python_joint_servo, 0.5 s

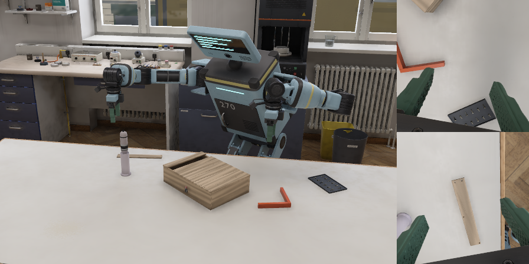R joints 123 45 -77 70 -94 104 79, 611 -370 967, 0 0 -100, -81 -58 0, 90. L joints 141 76 -90 121 -76 104 -23, 400 370 993, 0 0 -100, -94 -35 0, 70. Torso joints 353. Base. Camera 1858 1143 1643, -73 -58 -37, -63 78 1
right.servo_j([2.148, 0.785, -1.340, 1.221, -1.637, 1.823, 1.375])
right.gripper.move(0.090)
left.servo_j([2.453, 1.322, -1.572, 2.118, -1.323, 1.809, -0.394])
left.gripper.move(0.070)
torso.move(0.353)
base.move(0.000, 0.000, 0.000)

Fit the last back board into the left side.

right.servo_j([2.096, 0.803, -1.343, 1.296, -1.642, 1.778, 1.429])
right.gripper.move(0.072)
